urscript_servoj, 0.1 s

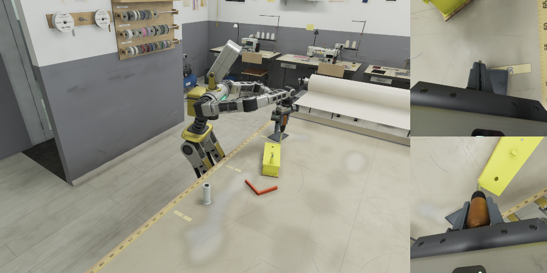R joints 104 3 -95 58 -75 94 -85, 519 10 240, 0 1 -100, -64 -77 0, 33. L joints 79 52 -88 95 -79 68 -88, 468 180 86, 0 -40 -92, -80 55 -24, 2. Torso joints 356. Base. Camera 639 -1623 982, -33 81 -48, 93 38 1
servoj([1.8227, 0.0443, -1.6549, 1.0049, -1.3144, 1.6411, -1.4833]) # right
rq_move(179) # right
servoj([1.3703, 0.9066, -1.5325, 1.6564, -1.3848, 1.1874, -1.5321]) # left
rq_move(251) # left
set_torso([0.356])
set_base([0.000, 0.000, 0.0000])

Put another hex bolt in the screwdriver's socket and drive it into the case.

servoj([1.8181, 0.0446, -1.6584, 1.0089, -1.3176, 1.6358, -1.4813]) # right
rq_move(255) # right
servoj([1.3508, 0.9016, -1.4951, 1.7337, -1.2952, 1.0958, -1.3930]) # left
rq_move(255) # left
set_torso([0.354])
